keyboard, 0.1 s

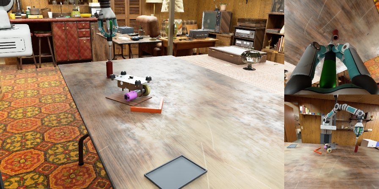R -195 171 1467, 7 100 3, -23 -1 97, 24, tips 0 -16 144, 14 -4 144, 11 15 145, -13 23 148, -22 -9 148. Base. Camera 437, 0 35 94, 100 0 0

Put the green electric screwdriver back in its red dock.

> a1 f1 w7 x15
